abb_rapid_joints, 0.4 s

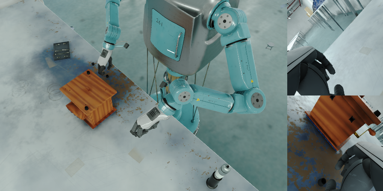R joints 1 54 -41 126 7 -54 48, 344 -221 41, 3 1 -100, 96 27 3, 15, tips 18 26 106, 18 68 108, 6 44 74. L joints 33 50 -25 119 38 -73 30, 513 271 237, 16 -3 -99, -97 17 -16, 15, tips 17 -26 106, 18 -68 108, 6 -44 74. Torso joints 347. Base. Camera 802 579 1042, -40 -44 -80, -74 67 1
T_ROB_R: MoveAbsJ [1.3,53.6,-40.7,125.8,6.7,-53.8,47.7], vmax, fine, tool0;
T_ROB_R: g_MoveTo 14.6;
T_ROB_R: Set_thumb [17.6,26.4,106.1];
T_ROB_R: Set_index [17.6,68.2,107.7];
T_ROB_R: Set_middle [6.1,43.8,74.1];
T_ROB_L: MoveAbsJ [32.5,49.6,-24.7,119.2,37.9,-73.1,30.3], vmax, fine, tool0;
T_ROB_L: g_MoveTo 15.5;
T_ROB_L: Set_thumb [16.9,-25.6,106.4];
T_ROB_L: Set_index [17.6,-68.3,107.8];
T_ROB_L: Set_middle [6.5,-43.7,74.4];
Set_torso [346.7];
Set_base [0.0,0.0,0.0];

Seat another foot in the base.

T_ROB_R: MoveAbsJ [0.3,52.4,-40.9,123.5,4.8,-51.8,48.0], vmax, fine, tool0;
T_ROB_R: g_MoveTo 14.3;
T_ROB_R: Set_thumb [17.5,26.9,106.1];
T_ROB_R: Set_index [17.6,67.7,107.6];
T_ROB_R: Set_middle [6.1,43.8,74.2];
T_ROB_L: g_MoveTo 15.9;
T_ROB_L: Set_thumb [17.0,-25.7,106.4];
T_ROB_L: Set_index [17.6,-67.6,107.8];
